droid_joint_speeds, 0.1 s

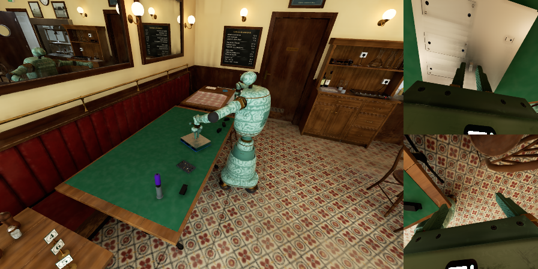R joints 63 78 -56 80 -131 107 146, 437 -569 190, 0 0 -100, 0 -100 0, 110. L joints 64 80 -86 106 97 -76 -141, 377 444 64, 0 0 -100, -20 -98 0, 24. Torso joints 328. Base. Camera -513 1632 996, 49 -70 -52, -80 -59 4

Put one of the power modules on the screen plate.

[0.00, 0.00, 0.00, 0.00, 0.00, 0.00, 0.00, 0.00, 0.14, 0.14, 0.12, 0.18, 0.22, -0.30, 0.09, 0.78, 0.000, 0.000, 0.000, 0.00]
